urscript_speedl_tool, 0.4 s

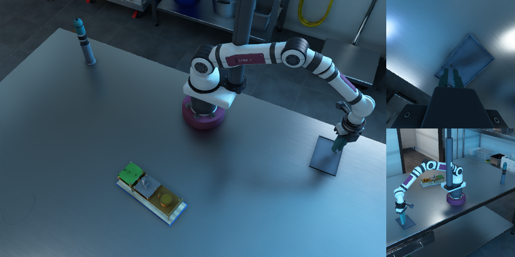R 526 1096 687, 0 100 0, -99 0 -17, 11. Camera 1128, 0 82 58, 100 0 0

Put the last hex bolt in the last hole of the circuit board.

speedl(in_tool([0.001, 0.000, 0.025, 0.00, 0.00, -0.03]), a=5)
rq_move(220)
